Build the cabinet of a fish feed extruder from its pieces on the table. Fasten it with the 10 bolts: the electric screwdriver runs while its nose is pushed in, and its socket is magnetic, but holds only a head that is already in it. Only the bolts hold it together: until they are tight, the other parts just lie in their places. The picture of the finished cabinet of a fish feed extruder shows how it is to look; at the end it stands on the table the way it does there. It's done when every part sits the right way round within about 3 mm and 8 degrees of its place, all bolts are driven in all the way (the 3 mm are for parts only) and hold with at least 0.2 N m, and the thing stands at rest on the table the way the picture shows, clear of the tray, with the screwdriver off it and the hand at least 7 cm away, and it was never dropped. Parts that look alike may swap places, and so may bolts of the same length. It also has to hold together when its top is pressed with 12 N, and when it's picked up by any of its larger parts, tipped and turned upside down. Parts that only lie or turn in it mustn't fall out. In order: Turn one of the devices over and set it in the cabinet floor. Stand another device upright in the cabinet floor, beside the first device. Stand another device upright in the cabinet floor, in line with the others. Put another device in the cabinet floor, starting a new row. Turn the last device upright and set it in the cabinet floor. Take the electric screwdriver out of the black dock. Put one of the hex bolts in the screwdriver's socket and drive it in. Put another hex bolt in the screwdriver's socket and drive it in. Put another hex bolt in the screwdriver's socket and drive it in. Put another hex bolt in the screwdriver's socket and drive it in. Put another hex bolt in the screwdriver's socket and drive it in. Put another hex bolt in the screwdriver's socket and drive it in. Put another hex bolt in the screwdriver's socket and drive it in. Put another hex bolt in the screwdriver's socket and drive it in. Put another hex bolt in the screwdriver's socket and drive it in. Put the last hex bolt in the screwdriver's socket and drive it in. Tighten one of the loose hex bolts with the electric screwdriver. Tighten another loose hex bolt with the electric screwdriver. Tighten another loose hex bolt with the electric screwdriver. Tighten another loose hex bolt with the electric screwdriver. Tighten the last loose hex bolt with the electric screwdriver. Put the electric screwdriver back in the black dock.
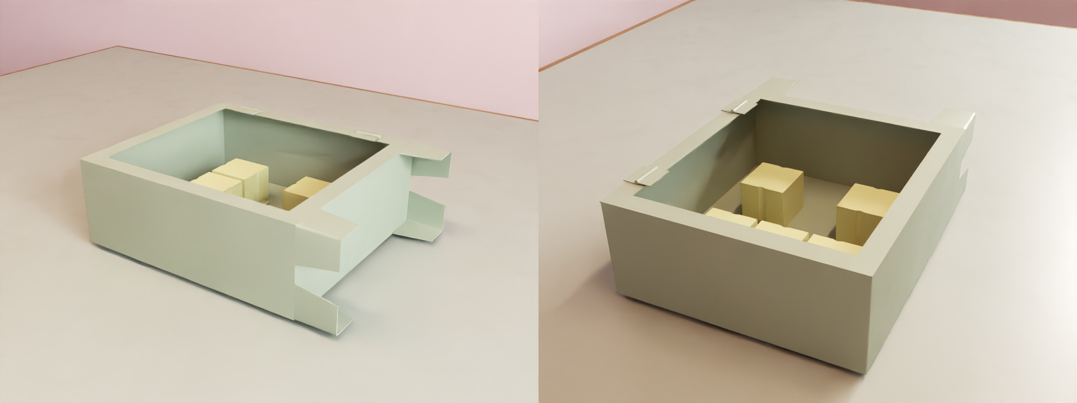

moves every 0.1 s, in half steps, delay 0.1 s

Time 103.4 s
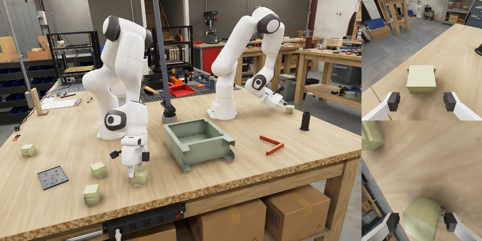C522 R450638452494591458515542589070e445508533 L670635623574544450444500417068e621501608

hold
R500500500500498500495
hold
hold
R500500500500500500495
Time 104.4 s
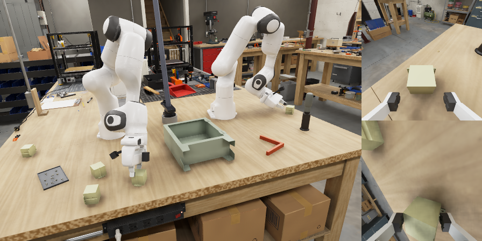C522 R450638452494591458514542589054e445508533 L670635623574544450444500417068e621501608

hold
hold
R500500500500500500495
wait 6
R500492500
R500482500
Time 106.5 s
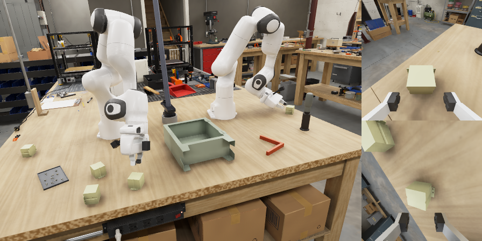C522 R452627453495591460522540589040e433497537 L670635623574544450444500417068e621501608

R500502500500498500505
R500500500500500500505
R498500501500500500505
R500500500500500500505
R500500500500500500505
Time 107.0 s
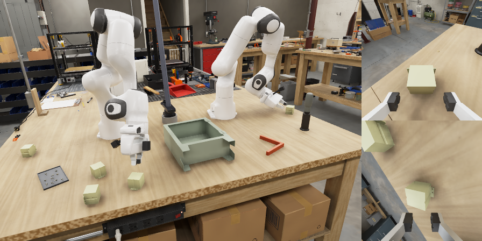C522 R452627453494592460522540589028e433497537 L670635623574544450444500417068e621501608

R500500500500500500505
R500500500500500500505
R500500500500500500505
R500500500500500500505
R500500500500500500505
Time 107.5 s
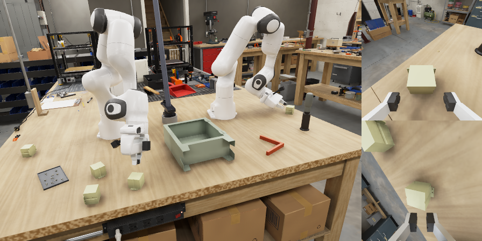C522 R452627453494592460522540589015e433497537 L670635623574544450444500417068e621501608

R500500500500500500505
R500500500500500500505
R500500500500500500505
R500500500500500500505
R500500500500500500505
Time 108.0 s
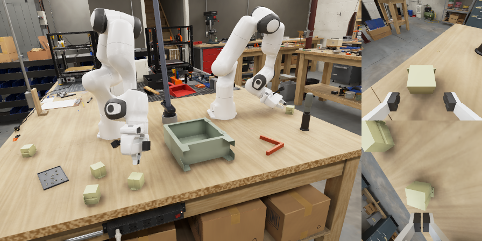C522 R452627453494592460522540589003e433497537 L670635623574544450444500417068e621501608

R500500500500500500490
hold
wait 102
R499498498500500500514
R499496496500500500509
R496492493498498501529
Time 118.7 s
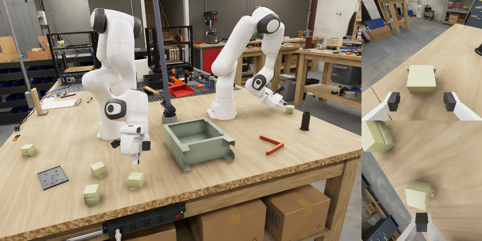C522 R452627453494592460522540589000e432497537 L670635623574544450444500417068e621501608

R494486490500498503500
R490486482500498503540
R486494475498498504540
R486510475498498504540
R488524479500500503534
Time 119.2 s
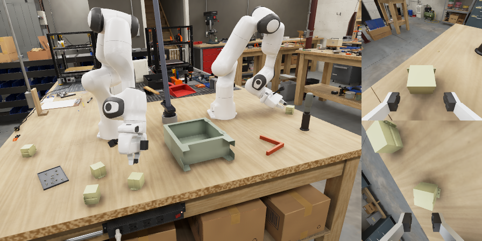C522 R450624450493591459519541589038e430496536 L670635623574544450444500417068e621501608

R491532487
R496528493
R497518497
R499508498
hold
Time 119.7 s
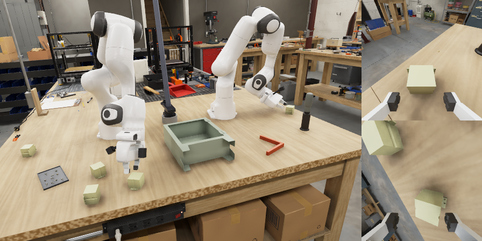C522 R448631446492591459519542589072e434501531 L670635623574544450444500417068e621501608

hold
hold
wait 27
R500504500
R500512500
R500522500
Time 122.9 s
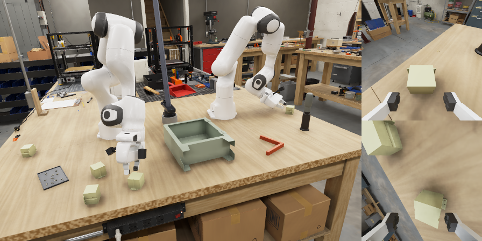C522 R448631446492591459519542589072e435502531 L670635623574544450444500417068e621501608

R500532500498498501500
R500534500
R501528502
R499516498
hold
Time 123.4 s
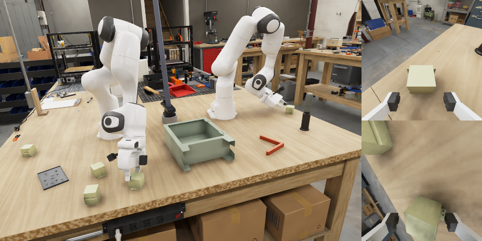C522 R448639446492591459518542589072e441508528 L670635623574544450444500417068e621501608

hold
R500498500500500500495
hold
R500500500
R500500500500500500495
hold
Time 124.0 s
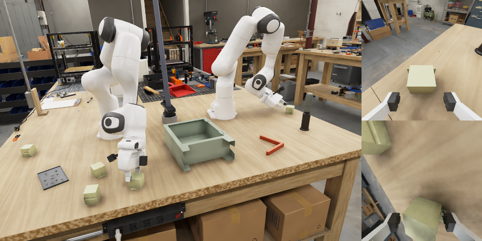C522 R448639446492591459518542589067e442509528 L670635623574544450444500417068e621501608

R500500500500500500495
hold
R500500500500500500495
hold
hold
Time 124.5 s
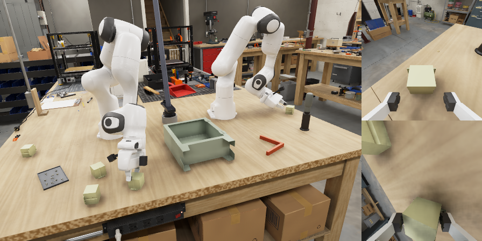C522 R448639446492591459518542589055e442509528 L670635623574544450444500417068e621501608

R500500500500500500495
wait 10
R501494502
R501486502
R503468500499502498500
R503452503500504497500
R513438515503512495500
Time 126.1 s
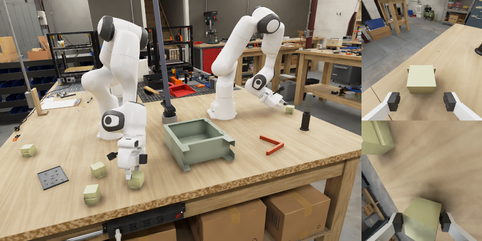C522 R448636446492590458519543589055e440506529 L670635623574544450444500417068e621501608

R526432530508524491500
R539436540510536487500
R546448542513546484500
R547458546513550484500
R548460551512550487500 L500500500
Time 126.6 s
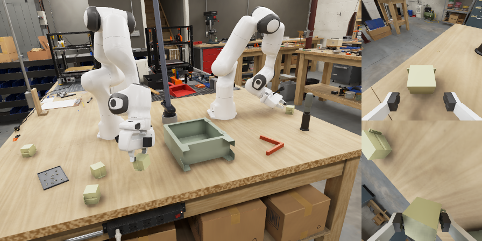C522 R455621454491594466545534583055e425492539 L671635623574544450444500417068e621501608

R548462554512550487500
R551466554512550490500
R553470550512550490500
R554472546512552492500
R556474544513552494500
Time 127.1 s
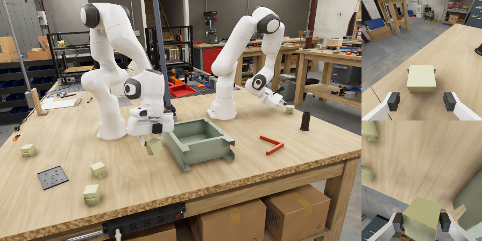C522 R468611467490598481581519555055e419487547 L670635623574544450444500417068e621501608

R559476544512550495500
R557478549510550497500
R557478551512552498500
R554482554511552501500
R549484558511552501500
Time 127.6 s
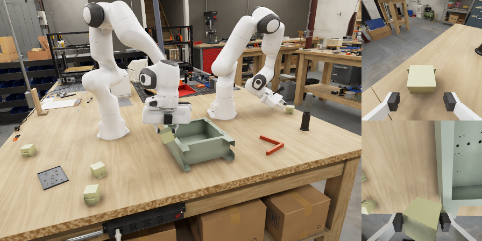C522 R483605480489599497599512511055e421487551 L671635623574544450444500417068e621501608

R548486559510550502500
R548486559511550504500
R549490561512550505500e520504512
R546494560512552508500
R543498563511552509500
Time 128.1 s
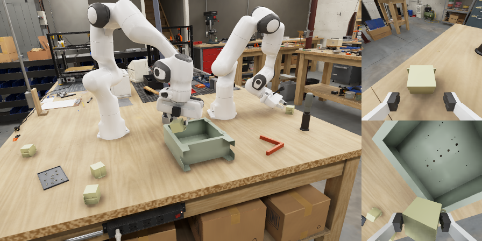C522 R496602496488598512592516465055e424487553 L671635623574544450444500417068e621501608

R540500563511550509500
R534504565510550512500
R527508566512550514500
R526508570511548517500
R526510570511548517500
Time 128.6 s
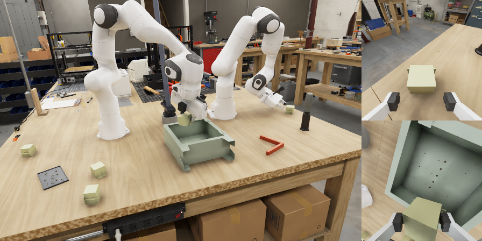C522 R506602513487595528563530428055e429489555 L671635623574544450444500417068e621501608

R525524563509542516500
R521542550507536515500
R514560532505522509500
R506570513503510503500
R500572503
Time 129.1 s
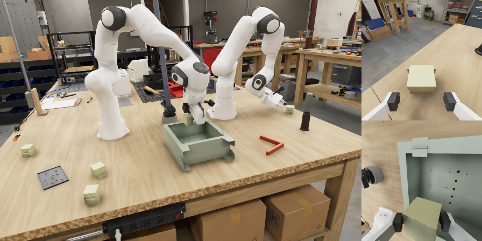C522 R512611528486591540530542414055e436492556 L670635623574544450444500417068e621501608

R497562500e537524497
R499544498
R499526498
R500512497
R499504498
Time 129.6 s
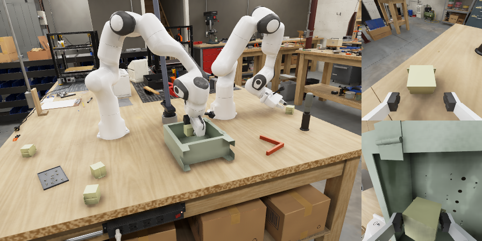C522 R512625529486590540529543414055e444498555 L670635623574544450444500417068e621501608

hold
hold
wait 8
R502504499
R505510496
R503524495500500497500
